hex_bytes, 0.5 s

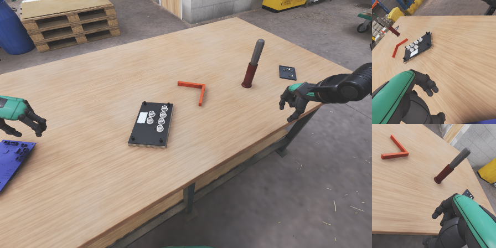R 329 407 393, 0 100 0, -11 0 99, 23, tips 15 20 125, 15 73 125, 6 43 74, -10 41 66, -21 39 59. L -481 423 321, -8 100 1, -97 -7 -21, 40, tips 15 -19 124, 23 -75 125, 6 -75 125, -10 -40 66, -22 -39 60. Base. Head -1 42. Camera 519, 0 76 64, 100 0 0

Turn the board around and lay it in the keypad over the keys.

800800800800800800C20800800800800800800800800800800800800800800800845A979887FF7F9B25942800800800800800800800800800800800800800800800800800800800800
